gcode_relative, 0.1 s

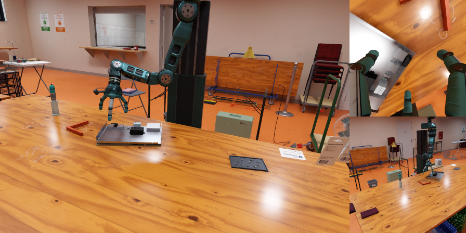R 223 -355 104, -6 -14 -99, -95 -29 9, 142, tips 0 -79 153, 69 40 153, -69 40 153. Base. Camera 1263 180 494, -93 -17 -34, -19 98 5

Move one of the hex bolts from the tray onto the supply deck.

G91 G1 X1.3 Y0.3 Z1.3 A-2.6 B1.5 C6.6 S147.8
M100 (thumb) 0.0 -3.6 -1.1
